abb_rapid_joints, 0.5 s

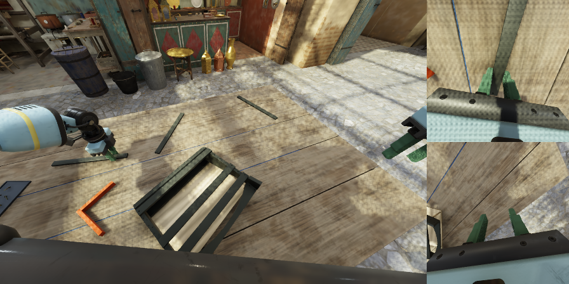R joints 97 74 -48 108 -88 112 -142, 433 -440 257, 0 0 -100, -9 -100 0, 46. L joints 120 58 -121 75 -81 63 -63, 537 479 16, 0 0 -100, 98 22 0, 23. Torso joints 396. Base. Head 4 49. Camera 196 6 538, 66 5 -75, 7 -100 0
T_ROB_R: MoveAbsJ [97.1,74.3,-48.5,108.3,-88.4,112.4,-142.4], vmax, fine, tool0;
T_ROB_R: g_MoveTo 45.7;
T_ROB_L: MoveAbsJ [119.9,58.1,-120.6,75.2,-80.7,62.9,-62.6], vmax, fine, tool0;
T_ROB_L: g_MoveTo 22.7;
Set_torso [396.5];
Set_base [0.0,0.0,0.0];
Set_head [4.1,48.8];

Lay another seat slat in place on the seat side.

T_ROB_L: MoveAbsJ [126.9,61.2,-118.5,79.5,-81.6,71.1,-61.3], vmax, fine, tool0;
T_ROB_L: g_MoveTo 0.0;
